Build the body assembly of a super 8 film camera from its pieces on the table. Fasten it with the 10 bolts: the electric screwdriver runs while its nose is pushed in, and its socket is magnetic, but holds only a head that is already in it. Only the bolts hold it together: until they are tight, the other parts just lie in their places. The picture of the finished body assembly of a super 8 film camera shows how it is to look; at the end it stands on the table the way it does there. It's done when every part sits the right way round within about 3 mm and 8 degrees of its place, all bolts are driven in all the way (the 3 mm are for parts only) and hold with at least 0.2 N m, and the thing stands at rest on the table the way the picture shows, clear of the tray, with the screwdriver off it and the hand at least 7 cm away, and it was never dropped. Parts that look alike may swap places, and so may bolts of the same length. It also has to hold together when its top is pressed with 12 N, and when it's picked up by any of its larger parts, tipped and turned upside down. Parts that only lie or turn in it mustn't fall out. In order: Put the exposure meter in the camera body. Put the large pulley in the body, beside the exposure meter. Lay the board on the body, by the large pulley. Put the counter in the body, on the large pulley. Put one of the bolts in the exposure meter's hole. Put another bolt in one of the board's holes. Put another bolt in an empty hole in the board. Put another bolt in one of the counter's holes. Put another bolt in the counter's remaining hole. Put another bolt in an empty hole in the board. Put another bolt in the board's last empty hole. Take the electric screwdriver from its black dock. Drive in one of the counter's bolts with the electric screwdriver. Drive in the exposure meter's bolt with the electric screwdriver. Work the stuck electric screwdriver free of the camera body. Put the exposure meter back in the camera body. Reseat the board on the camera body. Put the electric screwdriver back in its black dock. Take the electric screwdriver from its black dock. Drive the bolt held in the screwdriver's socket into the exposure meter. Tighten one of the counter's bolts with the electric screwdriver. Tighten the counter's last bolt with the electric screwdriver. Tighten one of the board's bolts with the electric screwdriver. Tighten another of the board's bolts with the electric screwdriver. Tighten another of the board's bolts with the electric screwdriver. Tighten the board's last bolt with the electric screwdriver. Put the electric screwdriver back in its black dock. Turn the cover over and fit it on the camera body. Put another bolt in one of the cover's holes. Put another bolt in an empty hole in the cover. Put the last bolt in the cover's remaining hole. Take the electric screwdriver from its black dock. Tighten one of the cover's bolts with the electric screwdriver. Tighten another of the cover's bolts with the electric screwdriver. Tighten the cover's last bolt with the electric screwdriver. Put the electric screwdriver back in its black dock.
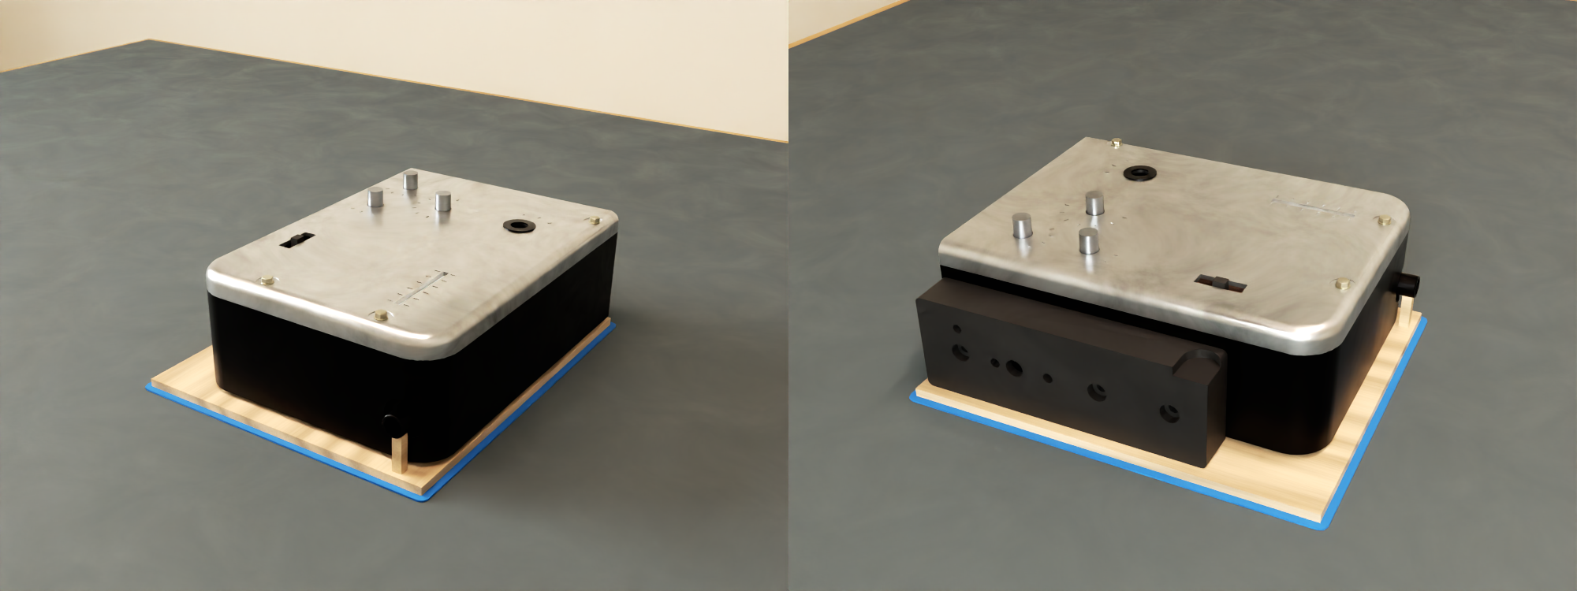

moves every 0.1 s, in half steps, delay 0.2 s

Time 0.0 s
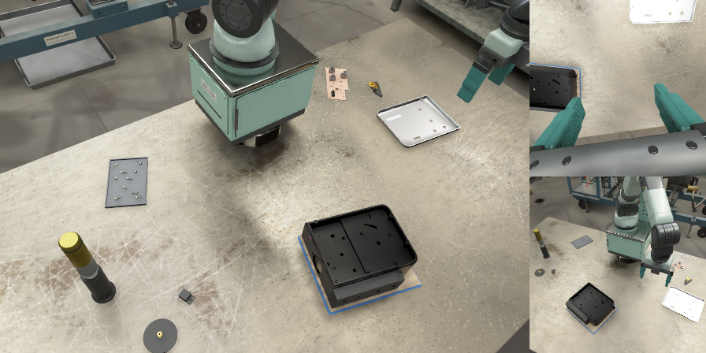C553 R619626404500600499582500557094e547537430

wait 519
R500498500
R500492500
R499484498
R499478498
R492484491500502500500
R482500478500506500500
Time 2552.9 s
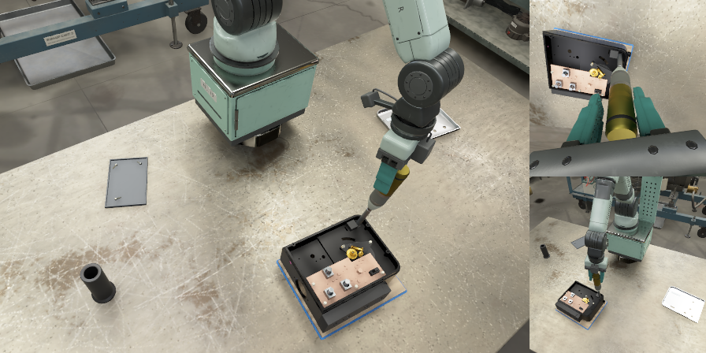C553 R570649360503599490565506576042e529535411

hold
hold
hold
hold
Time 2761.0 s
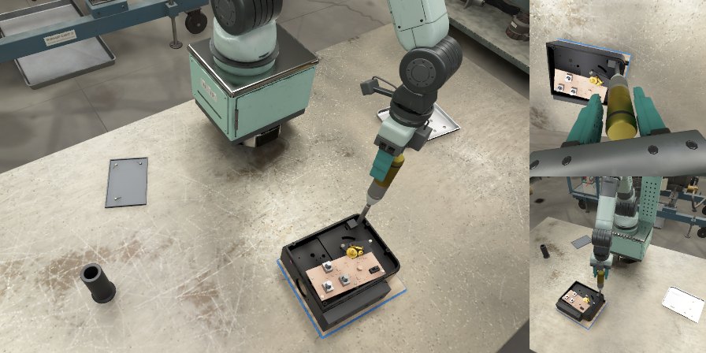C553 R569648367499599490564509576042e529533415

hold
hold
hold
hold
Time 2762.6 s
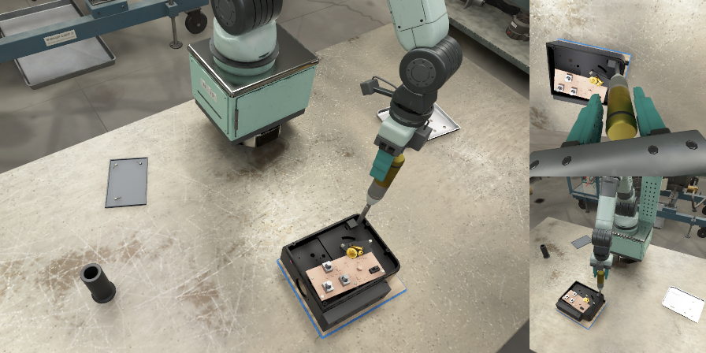C553 R569648367499599490564509576042e529533415

hold
hold
hold
hold
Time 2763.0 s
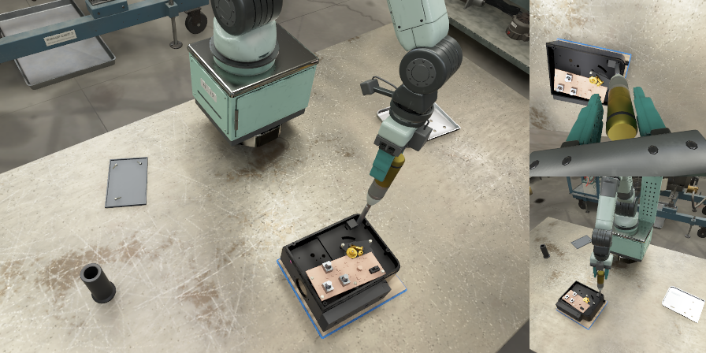C553 R569648367499599490564509576042e529533415

hold
hold
hold
hold
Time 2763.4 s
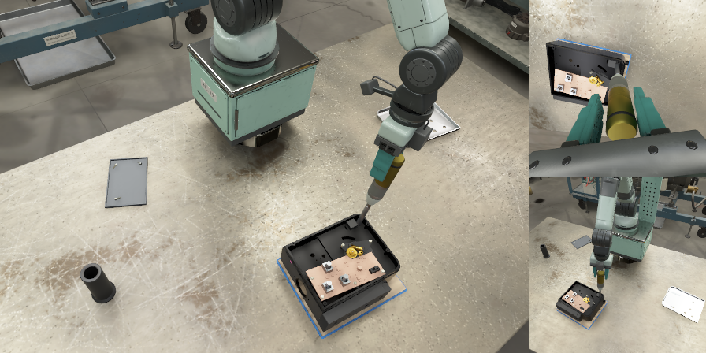C553 R569648367499599490564509576042e529533415

hold
hold
hold
hold
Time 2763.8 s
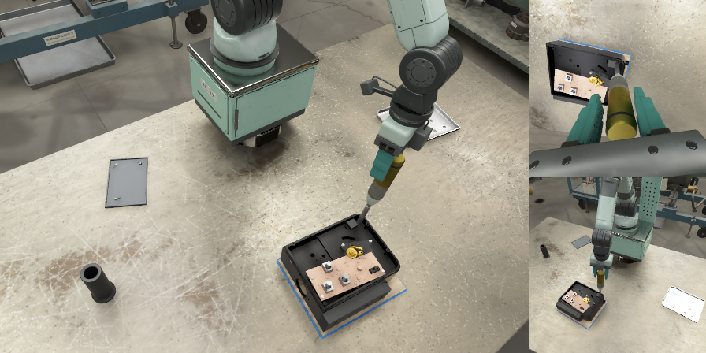C553 R569648367499599490564509576042e529533415

hold
hold
hold
hold
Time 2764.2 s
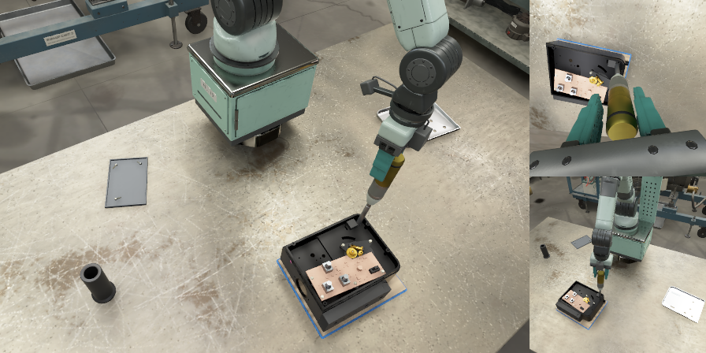C553 R569648367499599490564509576042e529533415

hold
hold
hold
hold
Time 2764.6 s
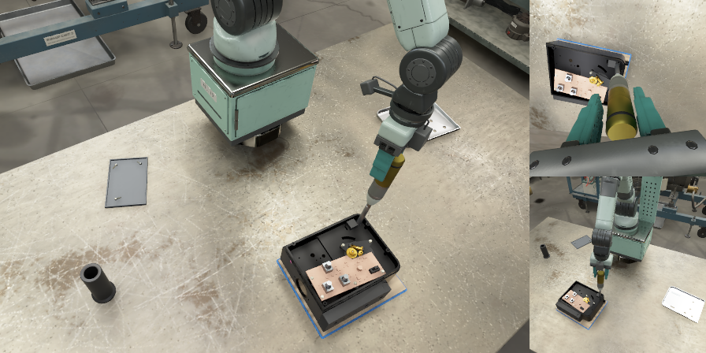C553 R569648367499599490564509576043e529533415

hold
hold
hold
hold
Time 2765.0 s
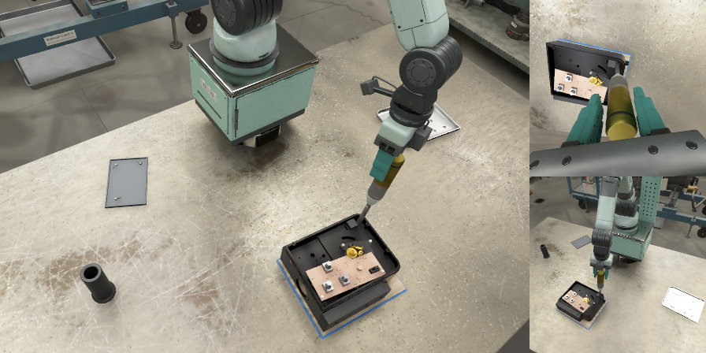C553 R569648367499599490564509576042e529533415

hold
hold
hold
hold
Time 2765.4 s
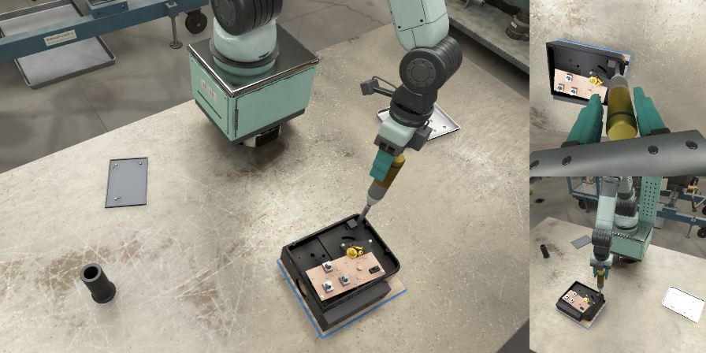C553 R569648367499599490564509576042e529533415

hold
hold
hold
hold
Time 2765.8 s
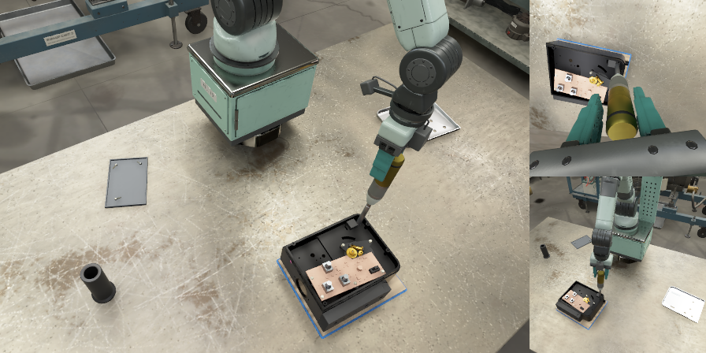C553 R569648367499599490564509576042e529533415

hold
hold
hold
hold
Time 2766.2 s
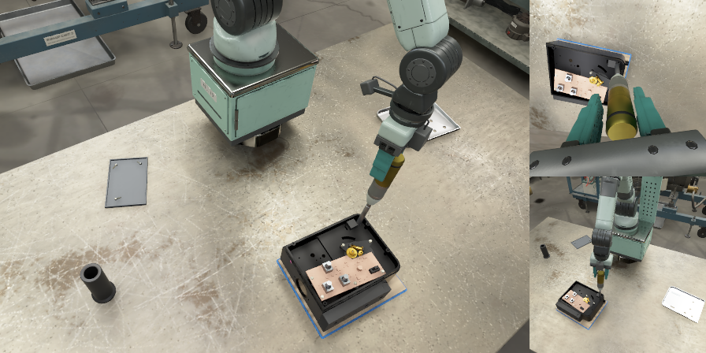C553 R569648367499599490564509576042e529533415

hold
hold
hold
hold
